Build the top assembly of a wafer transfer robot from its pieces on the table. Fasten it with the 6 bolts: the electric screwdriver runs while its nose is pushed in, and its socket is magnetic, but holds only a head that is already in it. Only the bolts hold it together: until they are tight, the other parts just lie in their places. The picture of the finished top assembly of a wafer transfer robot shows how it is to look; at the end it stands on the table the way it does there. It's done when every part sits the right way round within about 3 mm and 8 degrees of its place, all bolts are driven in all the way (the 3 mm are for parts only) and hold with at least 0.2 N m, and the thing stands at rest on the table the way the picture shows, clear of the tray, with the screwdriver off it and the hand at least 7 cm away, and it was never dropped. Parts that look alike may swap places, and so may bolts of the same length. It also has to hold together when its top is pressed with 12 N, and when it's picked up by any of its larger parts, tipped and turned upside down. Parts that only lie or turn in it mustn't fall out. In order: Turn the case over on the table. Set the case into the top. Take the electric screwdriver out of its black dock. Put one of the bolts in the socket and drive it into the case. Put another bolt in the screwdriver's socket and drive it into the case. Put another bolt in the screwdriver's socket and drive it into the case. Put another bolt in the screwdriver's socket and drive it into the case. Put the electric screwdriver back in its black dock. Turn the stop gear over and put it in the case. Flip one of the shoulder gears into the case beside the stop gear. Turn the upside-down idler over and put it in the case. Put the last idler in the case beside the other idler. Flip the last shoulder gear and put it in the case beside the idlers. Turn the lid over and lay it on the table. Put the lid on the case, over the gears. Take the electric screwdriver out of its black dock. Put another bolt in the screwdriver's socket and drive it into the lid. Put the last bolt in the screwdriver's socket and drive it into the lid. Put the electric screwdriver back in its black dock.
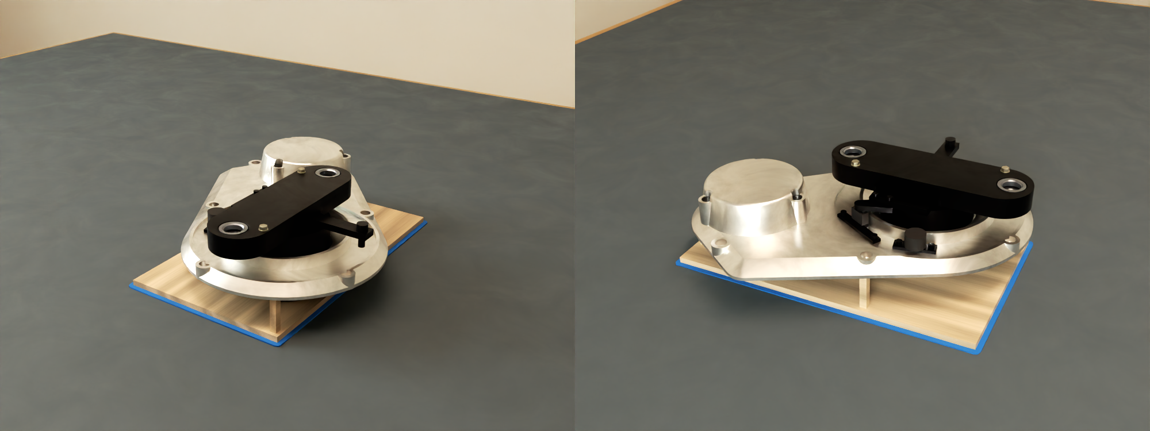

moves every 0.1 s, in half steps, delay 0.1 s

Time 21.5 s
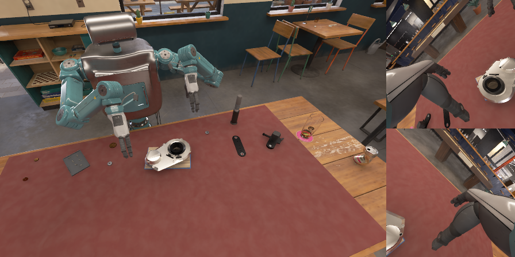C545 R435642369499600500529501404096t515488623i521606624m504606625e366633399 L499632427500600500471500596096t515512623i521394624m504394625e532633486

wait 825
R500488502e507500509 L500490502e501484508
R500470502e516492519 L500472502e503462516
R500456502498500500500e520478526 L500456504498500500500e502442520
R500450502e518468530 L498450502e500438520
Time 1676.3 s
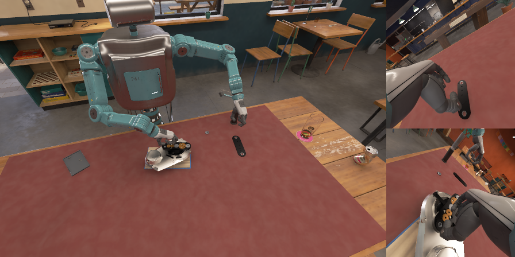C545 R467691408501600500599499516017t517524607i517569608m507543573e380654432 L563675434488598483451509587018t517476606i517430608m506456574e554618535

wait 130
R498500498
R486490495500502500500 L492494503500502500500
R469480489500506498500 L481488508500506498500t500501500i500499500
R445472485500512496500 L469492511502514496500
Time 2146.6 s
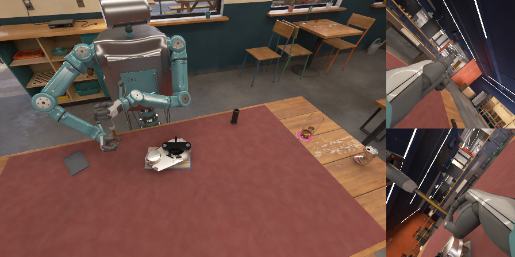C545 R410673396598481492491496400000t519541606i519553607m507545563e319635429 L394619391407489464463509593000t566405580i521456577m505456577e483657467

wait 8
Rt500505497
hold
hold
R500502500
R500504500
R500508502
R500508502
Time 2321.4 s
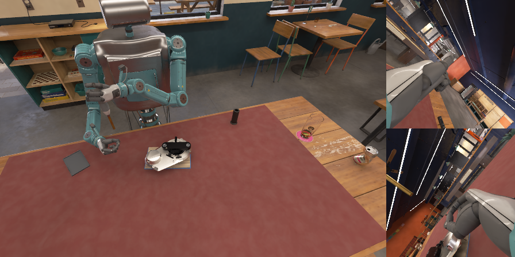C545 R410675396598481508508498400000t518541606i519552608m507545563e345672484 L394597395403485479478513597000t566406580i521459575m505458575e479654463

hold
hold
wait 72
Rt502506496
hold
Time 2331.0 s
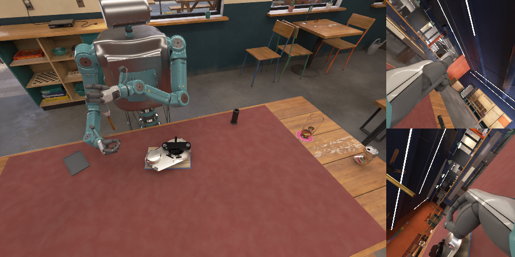C545 R410675396597480513513498401000t519541606i519552608m507545563e344672482 L394600395403485481479513597000t566406580i521459575m505458575e482654463

R502502498502472496500t501506497 L498552502498510498500
R502500496502470496500 L498554504498510498500
R500500496502474496500 L498550504498510498500
R502500498502478496500 L498542504498508498500
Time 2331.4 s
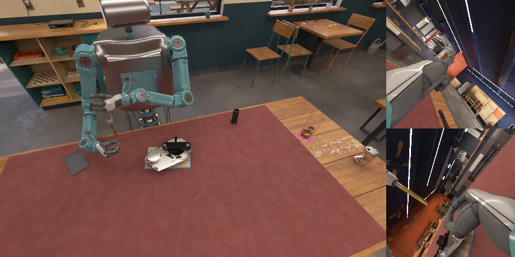C545 R410675396592477531531499405000t519541606i519552608m507545563e342671472 L394610396402485487485514598000t566406580i521459575m505458575e488655464

R502500500502482496500 L498532502500506498500
R500500500502486498500 L498522500
R500500500i501495498 L500512500
hold
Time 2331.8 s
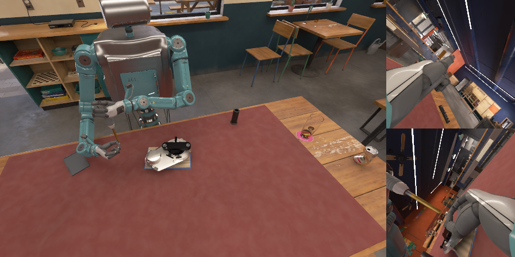C545 R410675396587474542544500410000t519541606i519552608m507545563e342670464 L393618396401485492489515598000t566406580i521459575m505458575e490656466

Rt500506496
hold
hold
Ri501495497
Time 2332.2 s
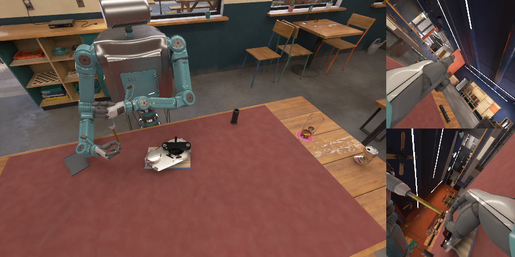C545 R410675396586474543545500411000t518541606i519552609m507545563e342670464 L393618396401486492489514598000t566406580i521459575m505458575e490656466

hold
hold
hold
hold
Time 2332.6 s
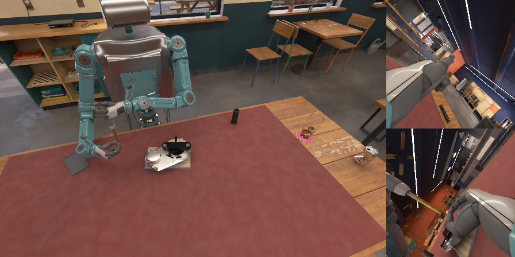C545 R410675396586474543545500411000t518541606i519552609m507545563e342670464 L393618396401486492489514598000t566406580i521459575m505458575e490656466

Rt500503499
Rt501504498m500500501
Ri501495497
Rt501505498m500501500
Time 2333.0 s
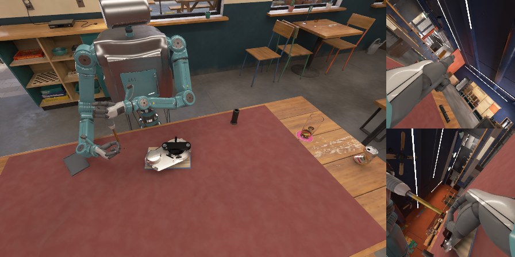C545 R410675396586474543545500410000t518542606i520551608m507545563e342670464 L393618396401486492489514598000t566406580i521459575m505458575e490656466

Rm500500499
Rm500500499
Ri500495497
hold
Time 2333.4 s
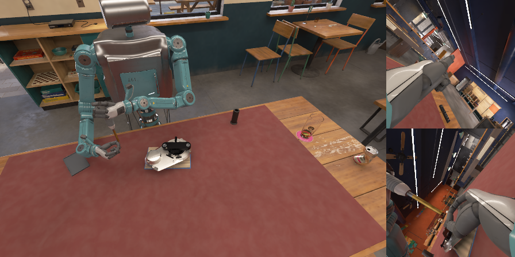C545 R410675396586474543545500410000t518542606i520551608m507545563e342670464 L393618396401486492489514598000t566406580i521459575m505458575e490656466

hold
Rt501505497
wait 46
R500500502500504500500
R500498504500512500500
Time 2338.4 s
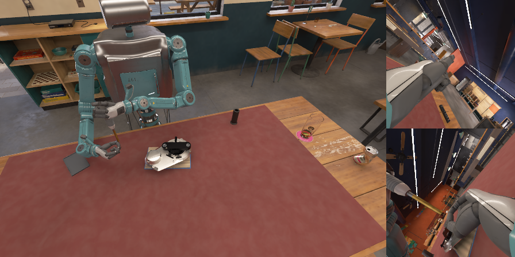C545 R410675396587474543544500410000t517542606i519551608m507545563e342670464 L393618396401486492489514598000t566406580i521459575m505458575e490656466

R502496504500522500500
R501496506500528500500
R501496506500528500500e504506552
R499494506500522500500
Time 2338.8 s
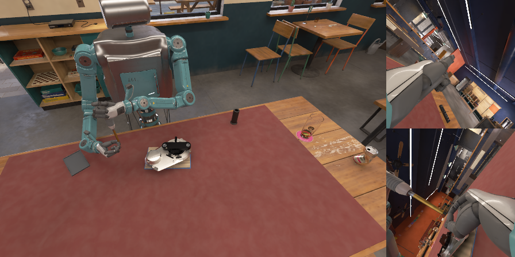C545 R411675397592474528529500404000t517542606i519551608m507545563e343672472 L393618396401486492490514598000t566406580i521459575m505458575e490656466

R500492504500512498500
hold
hold
hold
hold
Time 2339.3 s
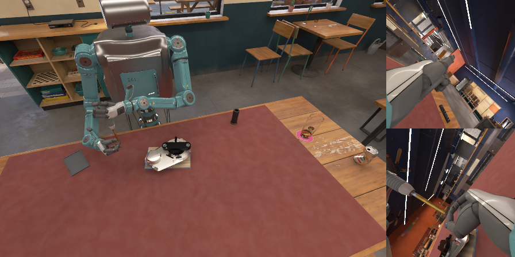C545 R411674397594474521522500402000t517542606i519551608m507545563e343672478 L393618396401486492489514598000t566406580i521459575m505458575e490656466

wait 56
R502498502
R502496502
hold
R500496500
hold
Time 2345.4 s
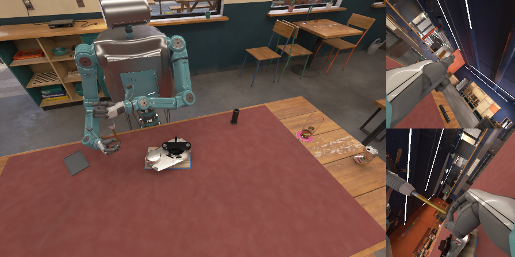C545 R411673397594474521522500402000t517542606i519551608m507545563e343672478 L393618396401486492489514598000t566406580i521459575m505458575e490656466

hold
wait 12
R500502500
R500504500
R500506500
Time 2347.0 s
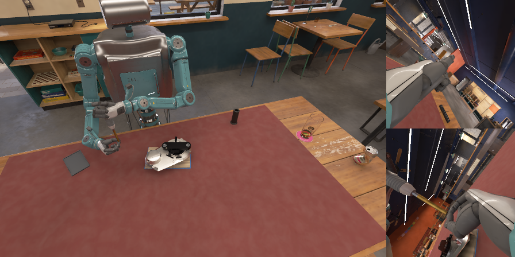C545 R411673397594473521522500402000t517542606i519551608m507545563e343672478 L393618396401486492489514598000t566406580i521459575m505458575e490656466

R500508500
hold
hold
R500500500
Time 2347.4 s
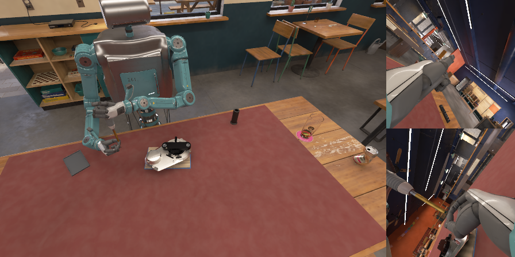C545 R411674397594473521522500402000t517542606i519551608m507545563e344672478 L393618396401486492489514598000t566406580i521459575m505458575e490656466

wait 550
R498504496
R495514486
R492522471
R494520455
R495514445
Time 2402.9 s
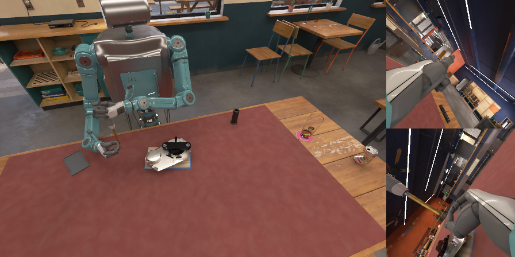C545 R410677394594473521522500402000t517542606i519551608m507545563e345672475 L393618396401486492489514598000t566406580i521459575m505458575e490656466

R493508441
R493504441
R495504439
R495504437
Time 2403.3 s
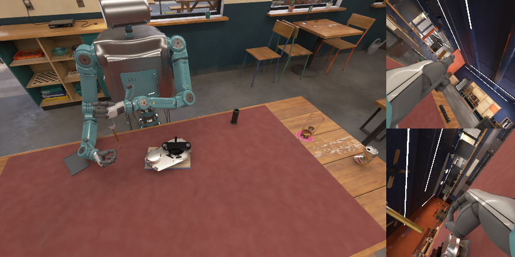C545 R409679382594473521522500402000t517542606i519551608m507545563e348671462 L393618396401486491489514598000t566406580i521459575m505458575e490656466

R497504440
R497504444
R498502454
R497500466
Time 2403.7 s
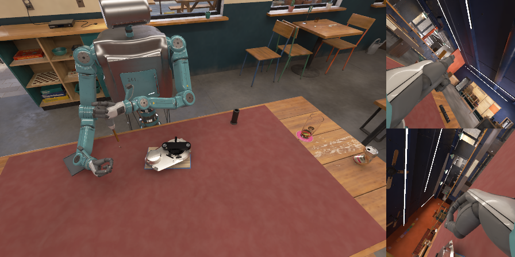C545 R408680369594473521522500402000t517542606i519551608m507545563e352667448 L393618396401486491489514598000t566406580i521459575m505458575e490656466

hold
R500500496
R500502500
hold
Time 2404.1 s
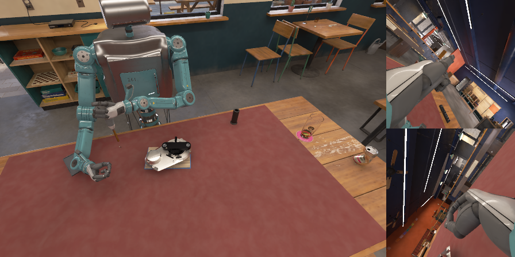C545 R407680365594473521522500402000t517542606i519551608m507545563e354664442 L393618396401486492489514598000t566406580i521459575m505458575e490656466

R500500500
hold
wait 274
R498498502500502502500t501503498i501496497
R495492512501504508500t501505498i501495497
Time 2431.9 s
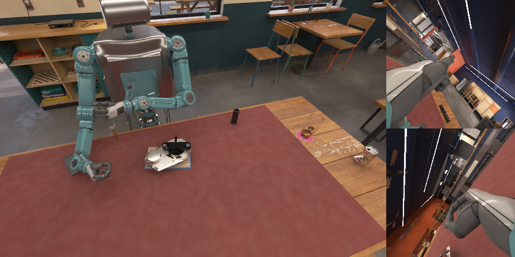C545 R407680365594474521522500402000t517542606i519551608m507545563e354664442 L393618396401486492489514598000t566406580i521459575m505458575e490656466

R492486523503506514500
R489486535504508520500t500502499i500498498m500500502e440520571
R488492541506510527500t500498500i500502499m500499504
R486496547507512531500t500495501i499505500m500499510
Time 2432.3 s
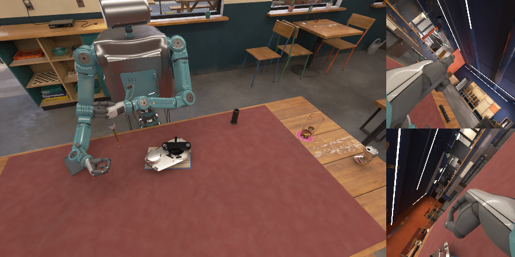C545 R406678370598485516517505402000t517542606i519551608m507545564e346668452 L393618396401486492490514598000t566406580i521459575m505458575e490656466

R486498547505514533500t500496501
R486500547505514535500t500495501i499504500
R486504543505512533500
R489504539506510529500i500502500m500500502
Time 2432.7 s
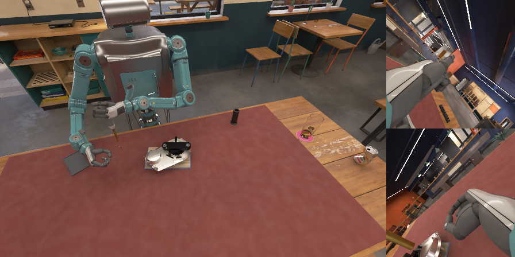C545 R403679379599510506505513401000t517538607i518557608m507544573e328665466 L393618396401486492490514598000t566406580i521459575m505458575e490656466

R491506533506510527500i500501500e418438491
R495504534504508522500t500499500i500501500
R495500534502508520500e476482520
R495502532504508520500
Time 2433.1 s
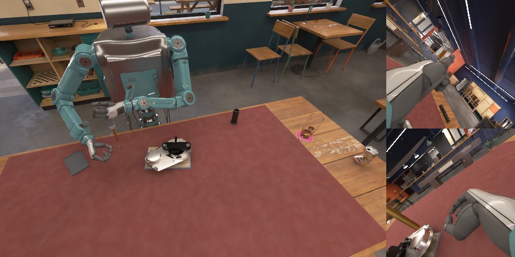C545 R401682387596528500495516401000t517536607i518558608m507544574e312654466 L393618396401486492489514598000t566406580i521459575m505458575e490656466

R493504532504510524500t501499500i500501500
R489508535505512531500
R486512541507514535500t500498500i500501500
R486514545507514535500
